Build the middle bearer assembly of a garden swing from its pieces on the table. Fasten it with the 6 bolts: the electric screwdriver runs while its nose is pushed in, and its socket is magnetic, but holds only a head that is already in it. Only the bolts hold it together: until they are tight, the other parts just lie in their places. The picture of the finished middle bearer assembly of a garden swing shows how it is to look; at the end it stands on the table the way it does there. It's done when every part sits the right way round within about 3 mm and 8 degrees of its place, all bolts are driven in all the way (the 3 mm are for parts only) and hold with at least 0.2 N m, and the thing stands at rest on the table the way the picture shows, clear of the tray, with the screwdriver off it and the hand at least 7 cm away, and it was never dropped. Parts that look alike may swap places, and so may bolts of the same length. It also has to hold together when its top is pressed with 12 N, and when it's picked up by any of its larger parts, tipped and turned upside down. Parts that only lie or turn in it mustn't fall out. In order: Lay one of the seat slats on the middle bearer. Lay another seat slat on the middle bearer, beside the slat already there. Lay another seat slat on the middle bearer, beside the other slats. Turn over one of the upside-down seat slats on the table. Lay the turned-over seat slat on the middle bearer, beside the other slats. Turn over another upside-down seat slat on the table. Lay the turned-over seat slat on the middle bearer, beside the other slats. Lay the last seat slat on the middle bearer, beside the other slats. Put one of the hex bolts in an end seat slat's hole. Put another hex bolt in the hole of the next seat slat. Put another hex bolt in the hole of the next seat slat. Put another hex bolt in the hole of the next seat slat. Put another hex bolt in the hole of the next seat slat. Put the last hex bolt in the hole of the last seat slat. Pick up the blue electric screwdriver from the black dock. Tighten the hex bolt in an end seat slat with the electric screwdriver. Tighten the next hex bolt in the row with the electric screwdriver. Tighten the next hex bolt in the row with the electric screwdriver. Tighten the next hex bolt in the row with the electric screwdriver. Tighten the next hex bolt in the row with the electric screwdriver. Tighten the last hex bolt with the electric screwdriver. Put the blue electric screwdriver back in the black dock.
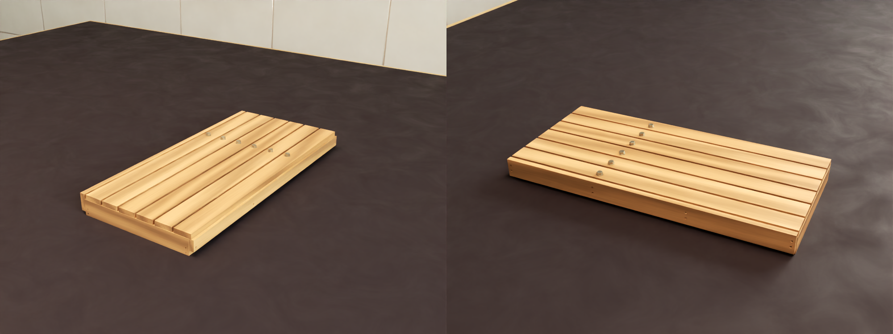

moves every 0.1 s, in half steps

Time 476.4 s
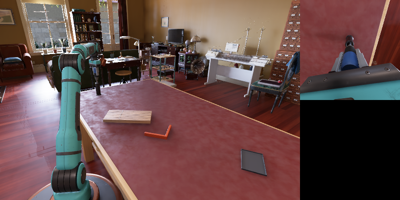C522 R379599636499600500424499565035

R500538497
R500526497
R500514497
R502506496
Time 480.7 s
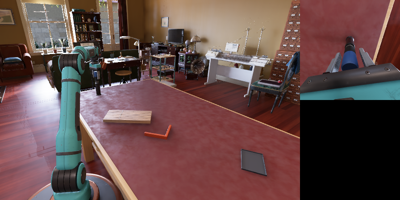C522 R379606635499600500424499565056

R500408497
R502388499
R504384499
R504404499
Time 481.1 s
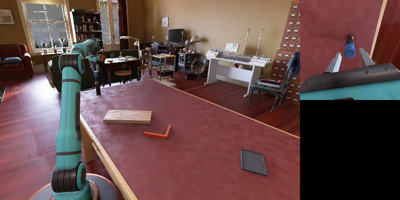C522 R379589636499600500424499565056

R503428497
R500460497500500500500
hold
hold
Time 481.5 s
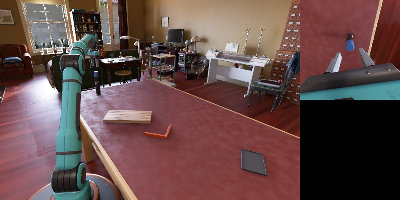C522 R380580636499600500424499565056

hold
hold
hold
hold
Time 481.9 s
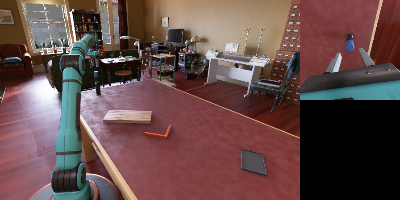C522 R380580636499600500424499565056

hold
hold
hold
hold
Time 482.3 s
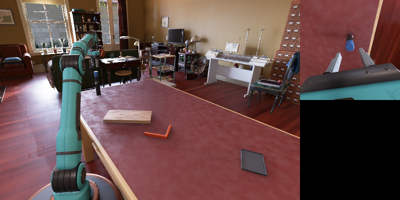C522 R380580636499600500424499565056

done
